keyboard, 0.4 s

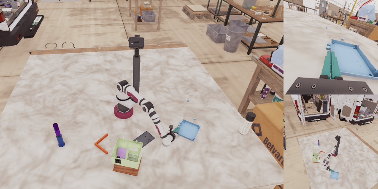R 338 1270 1155, 50 29 81, 86 -15 -48, 2. Camera 1292, 2 63 78, 100 -3 0

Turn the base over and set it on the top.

> a25 r1 w13 q7 x2
